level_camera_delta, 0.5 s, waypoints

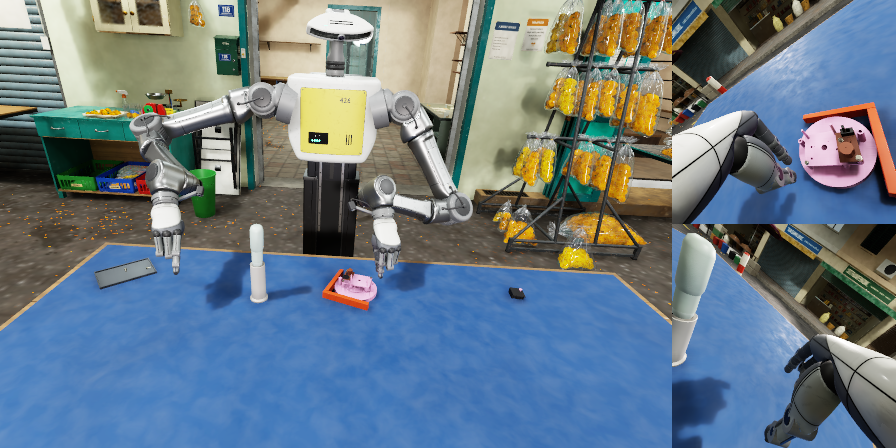R -376 504 798, 7 98 -20, 31 -21 -93, 53, tips 11 4 134, 16 99 136, 6 47 80, -11 43 71. L 156 573 909, 0 100 0, -23 0 97, 0, tips 17 -40 135, 20 -65 138, 6 -44 89, -11 -46 62. Base. Camera 628, 2 43 90, 100 -5 0

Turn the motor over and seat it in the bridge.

R500500500500500500499t500501500m500500500r500500500 L500500500500500500604t492550497i506453496m501433546r500502510 B500500500
